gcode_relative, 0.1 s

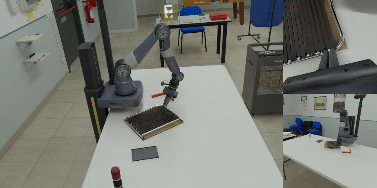R 337 -10 37, -43 -30 -85, -57 82 0, 6. Base. Camera 399 -1564 986, -13 87 -48, 99 9 -10

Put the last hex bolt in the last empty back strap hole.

G91 G1 X0.0 Y-0.7 Z0.0 A0.0 B0.0 C0.0 S0.0
